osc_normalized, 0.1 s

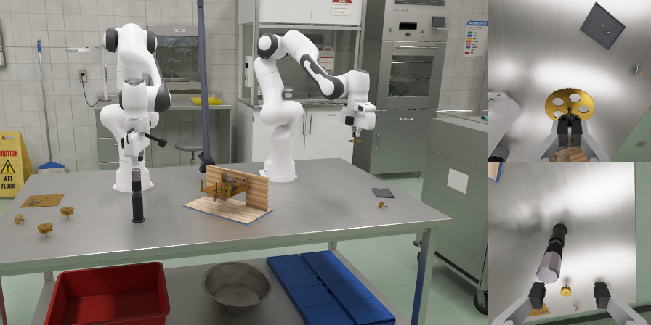R 500 -339 249, 0 0 -100, 95 -32 0, 52. L 301 630 270, 1 1 -100, 98 19 1, 3. Camera 2079 -364 663, -93 25 -26, 25 97 2

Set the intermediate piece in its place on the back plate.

[0.000, 0.000, 0.000, 0.000, 0.000, 0.000, -0.29, 0.090, -0.103, 0.029, 0.004, -0.007, -0.050, 0.91]
